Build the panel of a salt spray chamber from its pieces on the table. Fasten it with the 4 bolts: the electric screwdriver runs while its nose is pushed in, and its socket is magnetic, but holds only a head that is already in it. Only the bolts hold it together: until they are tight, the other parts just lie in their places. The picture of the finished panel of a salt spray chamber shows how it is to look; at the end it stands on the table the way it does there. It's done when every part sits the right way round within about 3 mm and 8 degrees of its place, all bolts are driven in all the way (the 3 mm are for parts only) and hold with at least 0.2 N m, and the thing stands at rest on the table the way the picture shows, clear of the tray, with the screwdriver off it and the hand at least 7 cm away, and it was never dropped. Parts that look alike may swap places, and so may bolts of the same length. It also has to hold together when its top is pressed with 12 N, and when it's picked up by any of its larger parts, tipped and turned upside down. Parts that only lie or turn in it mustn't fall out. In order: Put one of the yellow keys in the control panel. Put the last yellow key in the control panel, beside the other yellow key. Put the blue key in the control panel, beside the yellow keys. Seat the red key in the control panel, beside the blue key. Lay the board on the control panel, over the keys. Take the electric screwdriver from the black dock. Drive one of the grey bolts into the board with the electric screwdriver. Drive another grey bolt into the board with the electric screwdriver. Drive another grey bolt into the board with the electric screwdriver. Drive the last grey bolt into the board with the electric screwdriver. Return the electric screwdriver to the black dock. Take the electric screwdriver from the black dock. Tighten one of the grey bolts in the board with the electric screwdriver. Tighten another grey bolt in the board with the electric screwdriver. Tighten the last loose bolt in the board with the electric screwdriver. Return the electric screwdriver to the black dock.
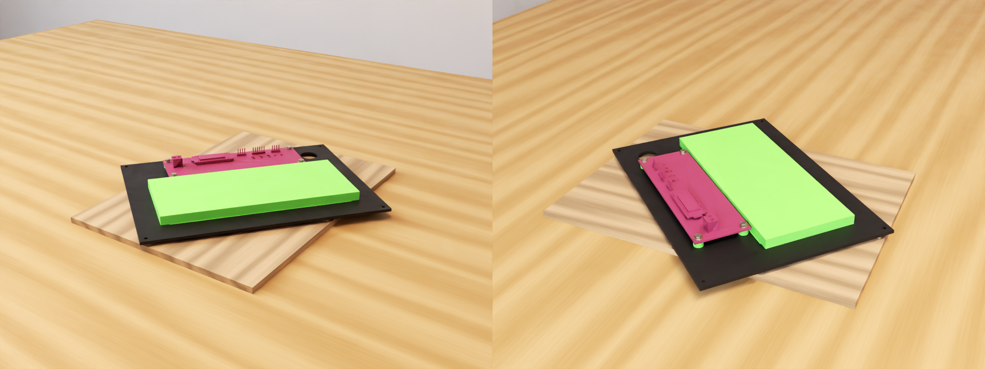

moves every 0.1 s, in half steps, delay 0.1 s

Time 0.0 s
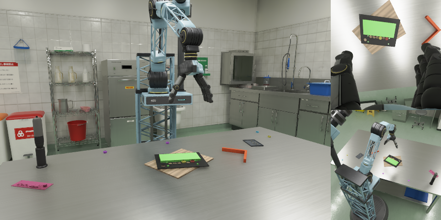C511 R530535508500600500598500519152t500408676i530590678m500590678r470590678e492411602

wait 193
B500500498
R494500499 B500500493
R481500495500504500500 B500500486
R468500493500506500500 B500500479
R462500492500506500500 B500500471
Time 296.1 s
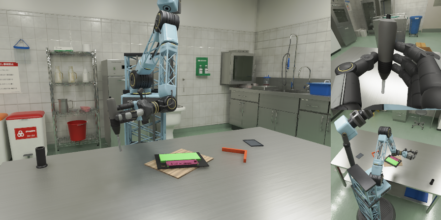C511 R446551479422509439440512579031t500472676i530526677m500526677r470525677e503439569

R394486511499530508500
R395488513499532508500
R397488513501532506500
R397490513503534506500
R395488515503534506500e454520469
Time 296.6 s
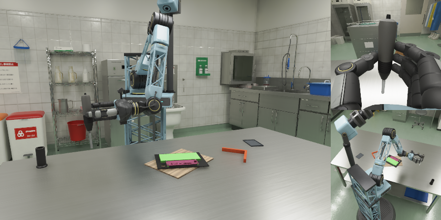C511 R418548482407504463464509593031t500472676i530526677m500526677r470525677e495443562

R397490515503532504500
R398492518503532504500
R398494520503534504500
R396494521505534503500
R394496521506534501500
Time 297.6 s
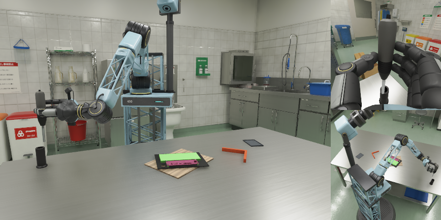C511 R362546494403500525525500597031t500472676i530526677m500526677r470525677e466458545

R475542510502510500500
R498558502
R504566499
R502570500
R500566498
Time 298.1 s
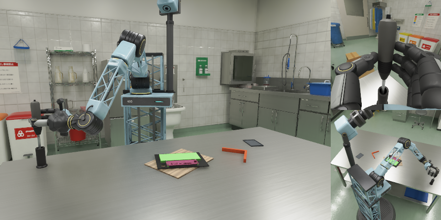C511 R357557495405500532532499595031t500472676i530526677m500526677r470525677e459469539

R500554498
R500542500
R500522500
hold
hold
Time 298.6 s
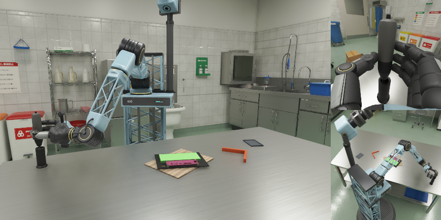C511 R357571495405500532532499595031t500472675i530526677m500526677r470525677e459480535

hold
hold
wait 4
R500502502
R503508504e492504499
R503510506
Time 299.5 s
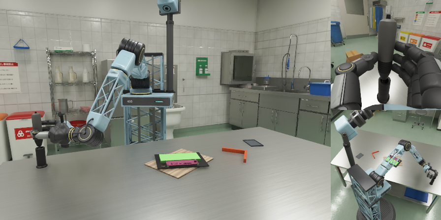C511 R357571495405500532532499595031t500472675i530526677m500526677r470525677e459480535

R501510504
R500510502
R500512500
R500512500
R500510502
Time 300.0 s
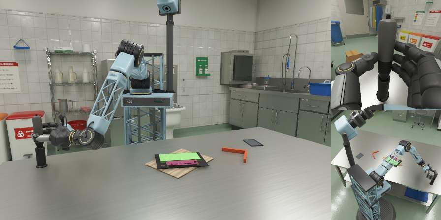C511 R357575496405500532532499595031t500472675i530526677m500526677r470525677e458482534

hold
hold
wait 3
R500500500t500518494i500491497m500490497r500490497
Rt500503500i500498500m500498500r500498500
Rt500499500i500501500m500501500r500501500
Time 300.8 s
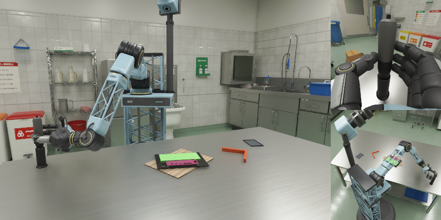C511 R357576496405500532532499595031t500471676i530526677m500526677r470525677e458483534

hold
Rt500500499i500501500m500501500r500501500
Rt500500499i500501500m500501500r500501500
Rt500497500i500504500m500504500r500504500
Rt500492500i500509500m500509500r500510500
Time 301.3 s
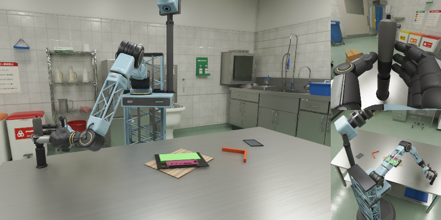C511 R357576496405500532532499595036t500469676i530528678m500528678r470527678e458483534

Rt500488500i500511500m500511500r500512500
Rt500490500i500509500m500510500r500510500
Rt500494500
hold
R494498503t500498500i500502500m500502500r500502500
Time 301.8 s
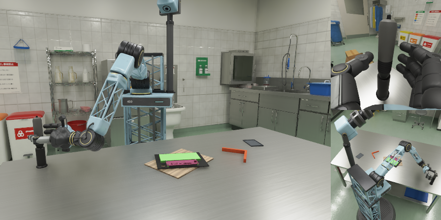C511 R357576496405500532532499595058t500458676i530539678m500539678r470539678e458483534

R479496509498500500500t500495500i500505500m500505500r500505500
R464494514496502501500t500491500i500509500m500508500r500509500
R454494516494502503500t500489500i500511500m500511500r500511500
R450494518494500503500t500488500i500512500m500512500r500512500
R449496522t500488500i500511500m500512500r500511500
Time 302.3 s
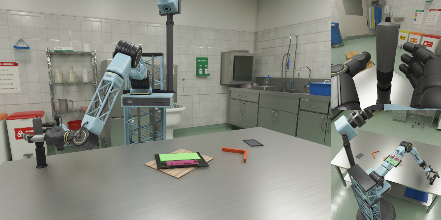C511 R351575498406500533533501594072t500451676i530547678m500547678r470547678e455483534

R449494522m500508500r500508500
R451496522
R455496523498500500500
R461498520
R474498514
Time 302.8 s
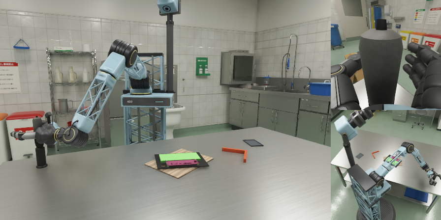C511 R336574504406500533533503594095t500440676i530558678m500558678r470558678e449482534

R487498506
R496498503
hold
hold
R500500500i500499500m500499500r500499500
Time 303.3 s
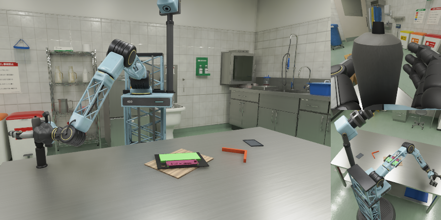C511 R334574506405500533533503594095t500440676i530558678m500558678r470558678e447482535

Rt500509502i500464496m500466498r500466498
Rt500533501i500414462m500414464r500414463
Rt500552495i500402412m500400414r500400414
R500500500t500557489i500442373m500439373r500438373
Rt500539489i500502379m500504373r500509373
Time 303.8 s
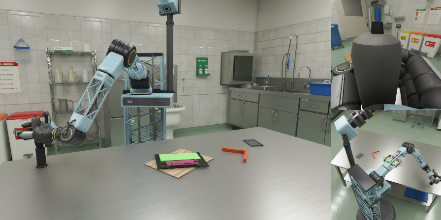C511 R334574506405500533533503594000t500463677i530483649m500483652r470483651e447482535

Rt500535490i500529425m500523401r500535417
Rt500527492i500531459r500537454
Rt500525492i500534459r500537455
Rt500524492i500537457m500513412r500540451
Rt500528490i500541457m500512412r500549453
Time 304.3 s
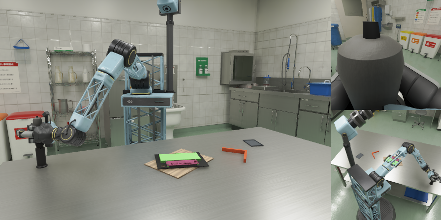C511 R334574506405500532532503595000t500485671i530462566m500475613r470462566e447481535

Rt500528490i500544457r500550454
Rt500529490i500545458m500511412
Rt500529489i500546459r500551455
Rt500530489r500551456
hold
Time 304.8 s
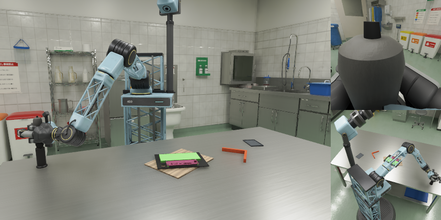C511 R334574506405500532532503595000t500490670i530463566m500477614r470463566e447482535

Rm500509412
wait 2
R502500498m500510413
R502484498t500526490m500511413
R502464498m500511414
R502442500t500525490
R502432502m500512412e501442520
R502430502t500525489m500512413
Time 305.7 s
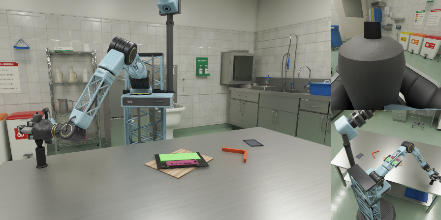C511 R334567506405499532532503595000t500493670i530463566m500479613r470463566e448477536

R502432500m500507413
R518434497500498498500m500508413
R537436492500496498500m500510414
R567456487498494498500m500510415
R592482481497492496500m500511412
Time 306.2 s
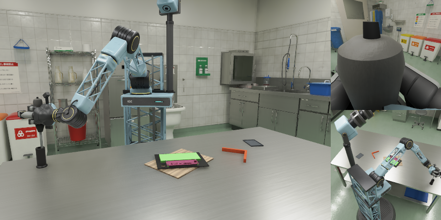C511 R337550505405499531531503595000t500495670i530463566m500480613r470463565e452463542

R602496482499492496500m500512413
R600496482500490498500m500506413e549474516
R601498484500490498500t500522491m500507413
R603500483498492498500m500509415
R605500485498492498500m500510415
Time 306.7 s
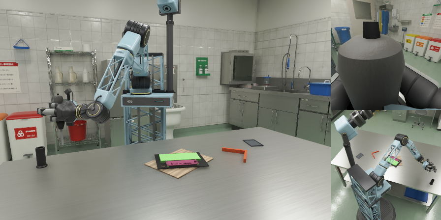C511 R360548501403499523523503597000t500496669i530463566m500480613r470463565e466456546

R606500489500492498500m500511413
R604502489499492496500m500512413
R601502488499492496500m500507413
R601504488500490498500m500509415
R602508490500490498500m500510413
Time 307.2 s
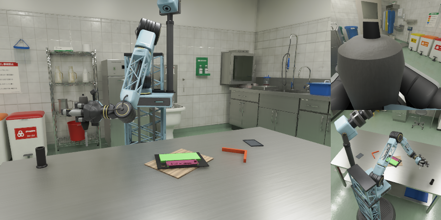C511 R391548497401500513513503599000t500496670i530463566m500480612r470463565e481453550

R602508492500490498500m500511413
R602508494500492498500m500506413e541496516
R605510497500492498500m500508415
R603510500500490498500m500509415
R603512500500490498500m500511413
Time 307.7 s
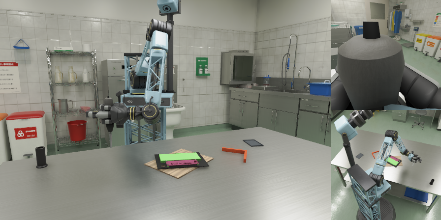C511 R418551495400500504504503600000t500496670i530463566m500480612r470463565e495453554

R601514500500490498500
R601516500502492498500m500506413
R604516502502492498500m500509415
R604518504500490498500m500510413
R602520506500490498500m500511413
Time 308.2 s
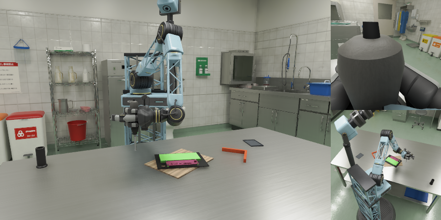C511 R443554495400499495495502600000t500496670i530463566m500480612r470463565e508456558

R602522504500490498500m500506413
R600524504502490498500m500508415
R594526505502490498500m500509415e538522510
R584524505500490498500m500511413
R555528503500494498500
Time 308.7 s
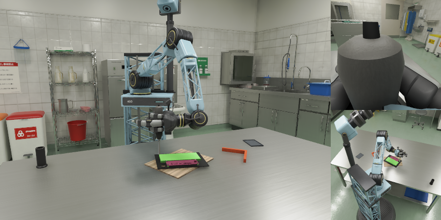C511 R470561496401499486486502599000t500496670i530463566m500480612r470462565e521462562

R527532502m500506413
R504522501m500509415
R498508500502498498500m500510413
Rm500511413
Rm500506413
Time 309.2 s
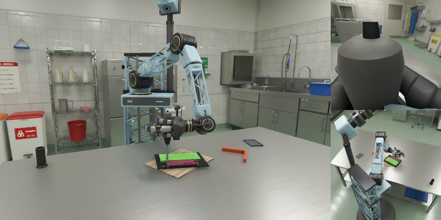C511 R480567496402498482482501598000t500496670i530463566m500480612r470462565e526468562

Rm500508415
Rm500509415
Rm500511413
Rm500506413
Rt500521491m500508415
Rm500509415
Rm500511413
hold
Rm500506413
Rm500509415
Rm500510413
R500500498m500511413
R497502496m500506413
R497502494m500509415
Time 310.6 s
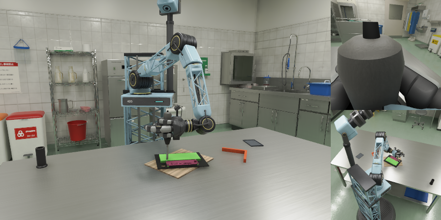C511 R480568496402498481481501598000t500496670i530463566m500480612r470462565e526468562

R497502494m500510413
Rm500511413
Rm500506413
Rm500509415
Rm500510413
Rm500511413
Rt500521492m500506413
Rm500509415
Rm500510413
Rm500511413
Rm500506413
Rm500509415
Rt500522490m500510413
Rm500511413
Rm500506413
R500500500t500522490m500509415
R500504500m500510413
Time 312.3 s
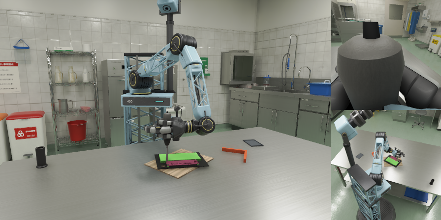C511 R480568495402498481481501598000t500496670i530463566m500480612r470462565e525469561

R498504500m500511413
R498504500m500506413
Rm500509415
Rm500510413
Rm500511413
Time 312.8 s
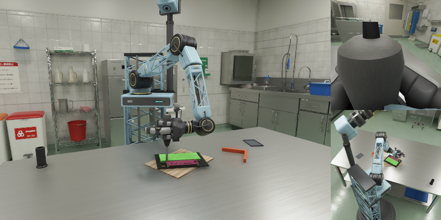C511 R480569495402499481481501598000t500496669i530463566m500480612r470463565e525470561

Rt500521491m500506413
Rm500509415
Rm500510413
Rm500511413
Rm500506413
Rt500521492m500509415
Rm500510413
Rm500511413
Rm500506413
Rm500509415
Rm500510413
Rm500511413
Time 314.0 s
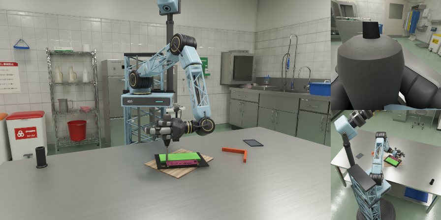C511 R480569495402499481481501598000t500495670i530463566m500480612r470463565e525470561

R500504500t500522490m500506413
R498506500m500509415
R498508500m500510413
R498506500m500511413
R500508500t500522491m500506413
R500506500m500509415
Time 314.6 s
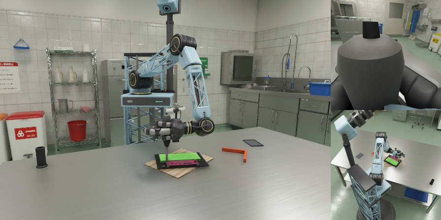C511 R479570495402500481481501598000t500496670i530463566m500480612r470463565e525470561

R498506500m500510413
Rm500511413
Rm500506413
Rm500509415
R502504500m500510413
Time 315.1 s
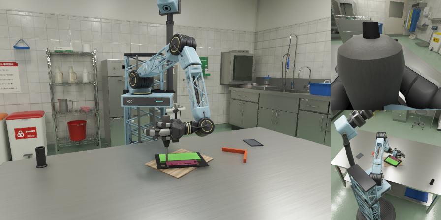C511 R479571495402501481481501598000t500496670i530463566m500480612r470463565e525470561

Rt500522490m500511413
Rm500506413
Rm500509415
Rm500510413
Rm500511413
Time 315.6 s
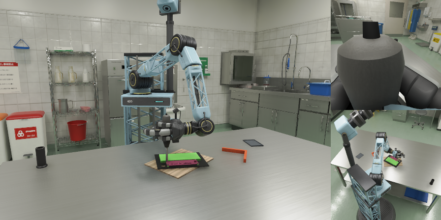C511 R479571495402500481481501598000t500496669i530462566m500480612r470463565e525470561

Rm500506414
Rm500509415
Rm500510413
Rm500511413
Rm500506414
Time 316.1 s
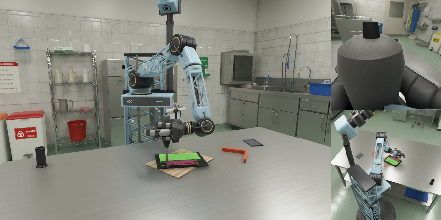C511 R479571495402500481481501598000t500496669i530462566m500480612r470463565e525470561

R502498500m500509415
R504494497502502502500m500510413
R503496483512502500500m500511413
R499504468524500496500t500521491m500506414
R495512454533500493500m500509415
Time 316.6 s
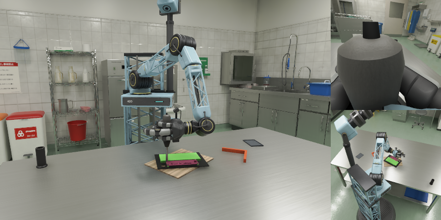C511 R479571493402501482482495598000t500496669i530462566m500480612r470463565e524470560

R494516450537500492500m500510413
R494520450537500492500m500511413
R493520455535500492500m500506414
R495510466525500494500m500509415
R497496480514500496500m500510413
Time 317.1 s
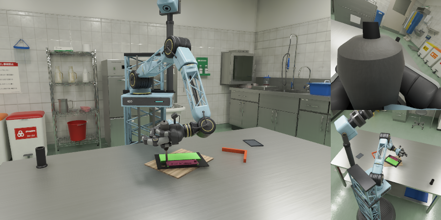C511 R477575481402512484481465592000t500496669i530463566m500480612r470463565e517473554

R498480486m500511413
R498470486m500506414
R496476490m500509415
Rm500510413
Rt500521492m500511413
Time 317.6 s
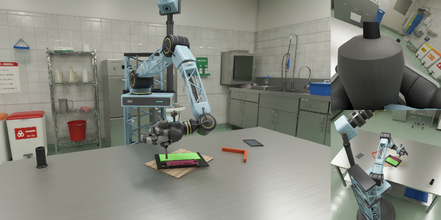C511 R477571477402512485481462590000t500496669i530463566m500480612r470463565e515472553

Rm500506414
Rm500509415
Rm500510413
Rm500511413
Rm500506414
Rt500522490m500509415
Rm500510413
Rm500511414
Rt500522490m500506414
Rm500509415
Rm500510413
Rm500511414
Rm500506414
Rm500509415
Rm500510413
Rm500511414
Rm500506414
Rm500509415
Rm500510413
Rm500511414
Rt500521491m500506414
Rm500509415
Rm500510413
R502496500m500511414
R509486503497498496500m500506414
R521476505493496497500m500509415
R544470511486494498500m500510413
R566470518480492501500m500511414
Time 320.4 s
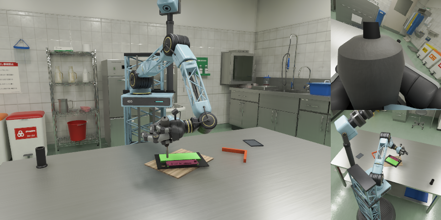C511 R479569478402512483480464591000t500496669i530463566m500481612r470463565e516470555

R584472521476490502500m500506414e540490532
R590474520472488500500m500509415
R592484520469488499500m500510414
R593492524470488501500m500511414
R589504524474488500500m500506414
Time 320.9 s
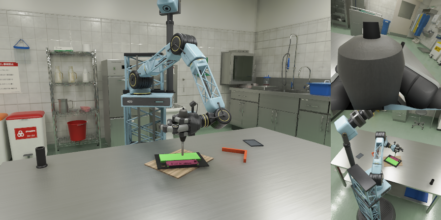C511 R500562482404505472471486595000t500496669i530463566m500481612r470463565e527469563

R576514522475488498500t500521492m500509415
R551522514484492499500m500510414
R523524506m500511414
R502518502500500498500m500506414
Rm500509416
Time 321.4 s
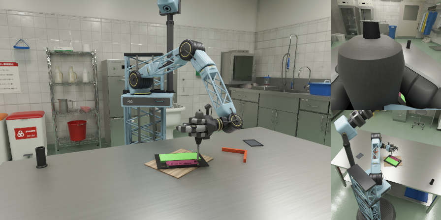C511 R517566487407498464464502593000t500496670i530463566m500481611r470463565e539477569

Rm500510414
R500498500t500522490m500511414
Rm500506414
Rm500509416
Rm500510414
Rm500511414
Rm500506415
Rm500509416
Rm500510414
Rm500511415
Rm500506415
Rm500509416
R500500498m500510415
R500504498m500511415
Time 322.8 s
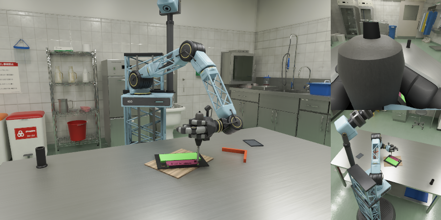C511 R517567487407498464464502593000t500497670i530463566m500481610r470463565e539477569

R497508496m500506415
R498506498t500521490m500509417
R498504498m500510415
R498502500t500521490m500511416
R498502500m500506416
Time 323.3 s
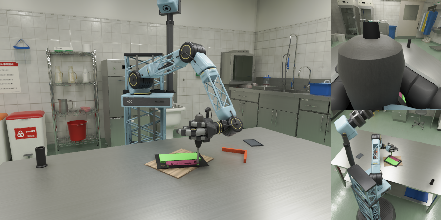C511 R517569486407498464464502593000t500498669i530463566m500481610r470463565e539479568

Rm500508417
Rt500520491m500505427
Rt500520491m500509426
Rm500507428
Rm500510426
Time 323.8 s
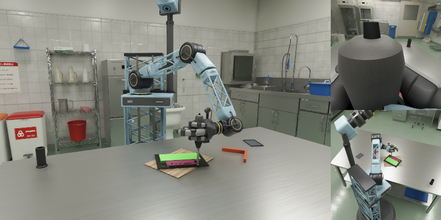C511 R517570486407498464464502593000t500500668i530463566m500482600r470463565e539479568

Rm500508428
Rm500506425
Rt500519492m500510425
Rm500508427
Rm500506425
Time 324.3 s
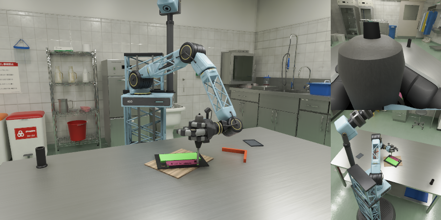C511 R517570486407498464464502593000t500500668i530463566m500482600r470462565e539479568

Rm500504427
Rm500509426
Rm500507428
R498498500m500510426
R498500500m500508428
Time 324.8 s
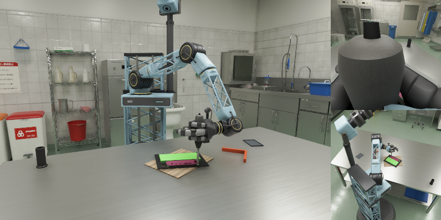C511 R517570486407498464464502593000t500499669i530463566m500482600r470462565e539479568

R498504500m500506425
R496506501m500510425
R496508501m500508427
R498508500m500506425
R500506500m500504427
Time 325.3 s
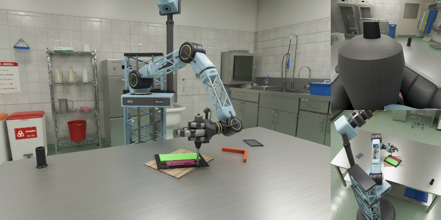C511 R516570486407499464464503593000t500499669i530462566m500482600r470463565e539479568

Rm500509426
Rm500507428
Rm500510426
Rm500508428
Rm500506425
